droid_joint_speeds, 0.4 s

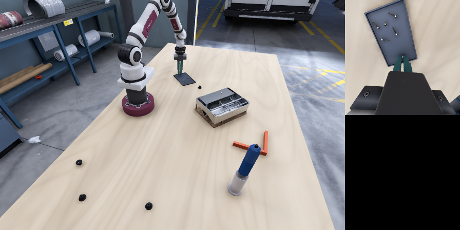R joints -74 47 97 -15 45 135, 120 399 22, 3 -6 -100, -94 -35 0, 6. Camera 400 -648 591, -23 71 -66, 95 30 0

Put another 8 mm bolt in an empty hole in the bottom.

[0.00, -0.08, 0.01, -0.02, 0.08, -0.03, 0.95]
